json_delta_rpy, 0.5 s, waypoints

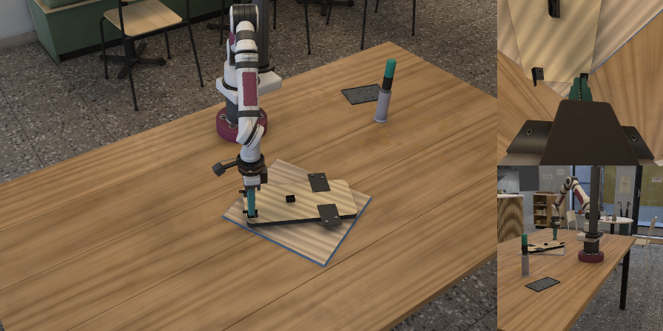R 380 -217 58, 4 -1 -100, 89 -45 4, 1. Camera 1183 -754 1045, -63 42 -65, 55 83 0

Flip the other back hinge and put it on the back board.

{"arm": {"position": {"x": -0.9, "y": -1.5, "z": -3.9}, "rotation": {"roll": -0.4, "pitch": -0.4, "yaw": 0.0}, "grip": 0.00}}
